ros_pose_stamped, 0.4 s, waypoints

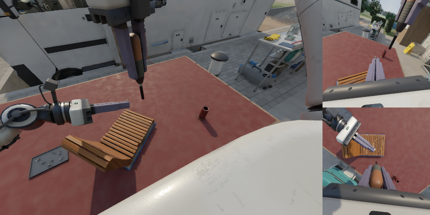R 420 -91 384, 0 0 -100, 57 -82 0, 33. L 454 -26 233, 8 -94 -34, -88 -23 42, 2. Base. Head -25 50. Camera 140 -33 552, 58 -27 -77, -42 -91 0
right_pose: {position: {x: 0.4202, y: -0.0906, z: 0.3839}, orientation: {x: -0.955, y: -0.296, z: 0.000, w: 0.001}}
right_gripper: {position: 0.0335}
left_pose: {position: {x: 0.4545, y: -0.0262, z: 0.2333}, orientation: {x: 0.714, y: -0.402, z: 0.324, w: 0.473}}
left_gripper: {position: 0.0018}
base: {forward: 0.0000, left: 0.0000, turn_left: 0.000}
head: {pan: -0.438, tilt: 0.872}

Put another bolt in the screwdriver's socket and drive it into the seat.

right_pose: {position: {x: 0.4200, y: -0.0904, z: 0.3849}, orientation: {x: -0.955, y: -0.296, z: -0.001, w: 0.001}}
right_gripper: {position: 0.0000}
left_pose: {position: {x: 0.4207, y: -0.0764, z: 0.2409}, orientation: {x: 0.579, y: -0.505, z: 0.459, w: 0.446}}
left_gripper: {position: 0.0004}
base: {forward: -0.0002, left: 0.0000, turn_left: 0.000}
